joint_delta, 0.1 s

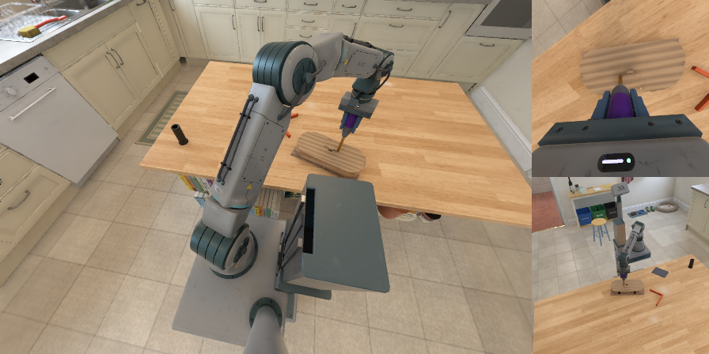R joints 108 40 -27 72 14 72 -20, -288 -490 187, -4 6 -100, 91 -40 -6, 34. Torso joints 431. Base. Head -80 58. Camera -65 82 668, 9 -52 -85, -99 -17 0

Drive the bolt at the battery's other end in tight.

R467535480452461541541490 B500500500 E501500
